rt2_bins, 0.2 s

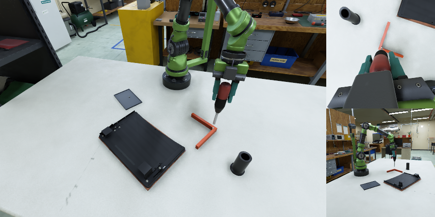R 399 -69 192, 16 -16 -97, -71 -71 0, 41. Camera 678 -441 542, -65 33 -69, 47 88 -2

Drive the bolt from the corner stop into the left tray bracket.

0 128 129 117 127 128 128 172
